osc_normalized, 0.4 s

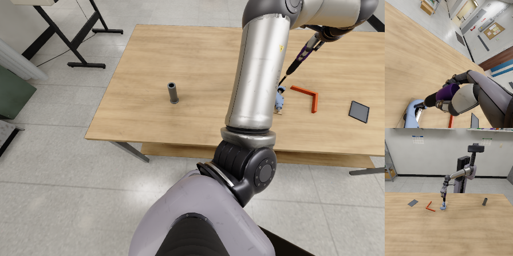R 190 -698 223, 6 2 -100, 22 -98 -1, 26, tips 12 17 104, 20 55 105, 6 57 105, -8 36 47. Base. Head -40 64. Camera 97 -42 560, 34 -28 -90, -64 -77 0

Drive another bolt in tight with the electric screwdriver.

[0.000, 0.000, 0.000, 0.000, 0.000, 0.000, 0.73, 0.000, 0.000, 0.000, 0.000, 0.000, 0.000, 0.000, 0.000, 0.000, 0.000, 0.000, 0.000, 0.000, 0.000, 0.000, 0.000, 0.000]
